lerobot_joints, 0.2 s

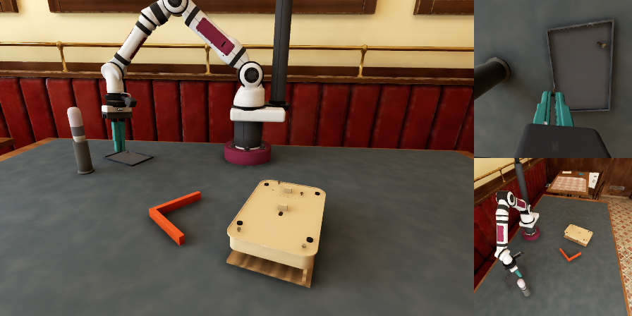R joints 80 42 98 0 45 26, 104 -424 56, 14 -1 -99, -79 60 -11, 6. Camera 898 12 334, -93 -5 -35, -6 100 1
{"j1.pos": 80.5, "j2.pos": 42.4, "j3.pos": 97.6, "j4.pos": 0.0, "j5.pos": 45.4, "j6.pos": 25.5, "grip.pos": 8}

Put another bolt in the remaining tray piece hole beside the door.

{"j1.pos": 77.0, "j2.pos": 40.3, "j3.pos": 100.1, "j4.pos": 3.1, "j5.pos": 51.7, "j6.pos": 21.8, "grip.pos": 0}
